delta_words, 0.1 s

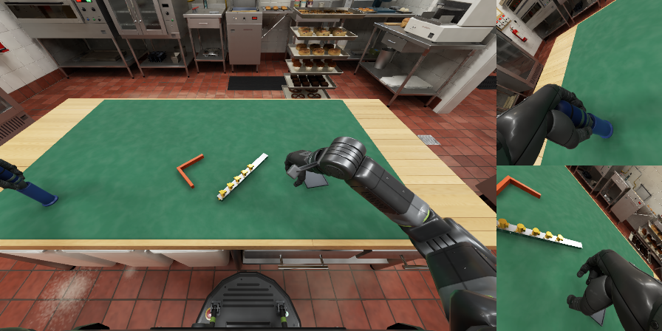R 151 452 334, 0 100 0, -34 0 94, 23, tips 15 20 125, 15 74 126, 6 43 74, -10 41 66, -21 39 59. L -776 455 316, 1 100 1, 50 0 -87, 24, tips 19 -24 125, 23 -64 126, 6 -63 124, -10 -43 56, -22 -42 51. Base. Head 0 46. Camera 587, 0 76 65, 100 0 0

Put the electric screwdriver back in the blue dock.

R right 0 open 1t500499499i500500500m500500500r500500500l500500500 L right 1 down 3 tipaway 0 close 15t501467488i497518493m500514493r500500500l500500500
